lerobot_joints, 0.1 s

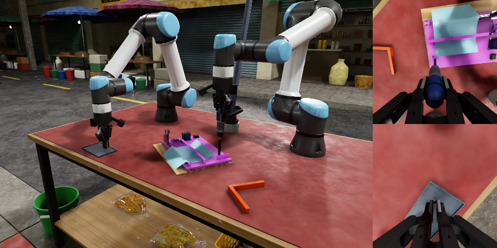R joints -4 22 113 134 90 -122, 604 -320 41, 0 1 -100, 88 47 0, 6. L joints 20 -7 118 111 90 -18, 407 152 207, 1 0 -100, -61 -79 0, 29. Camera 1262 600 482, -77 -55 -31, -58 81 0
{"right_j1.pos": -3.8, "right_j2.pos": 22.0, "right_j3.pos": 112.6, "right_j4.pos": 134.3, "right_j5.pos": 89.6, "right_j6.pos": -122.1, "right_grip.pos": 7, "left_j1.pos": 19.9, "left_j2.pos": -7.0, "left_j3.pos": 117.8, "left_j4.pos": 111.5, "left_j5.pos": 90.0, "left_j6.pos": -17.6, "left_grip.pos": 34}

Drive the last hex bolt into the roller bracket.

{"right_j1.pos": -5.3, "right_j2.pos": 22.6, "right_j3.pos": 111.7, "right_j4.pos": 134.0, "right_j5.pos": 89.6, "right_j6.pos": -123.6, "right_grip.pos": 0, "left_j1.pos": 20.0, "left_j2.pos": -6.9, "left_j3.pos": 118.3, "left_j4.pos": 112.1, "left_j5.pos": 90.1, "left_j6.pos": -17.6, "left_grip.pos": 0}
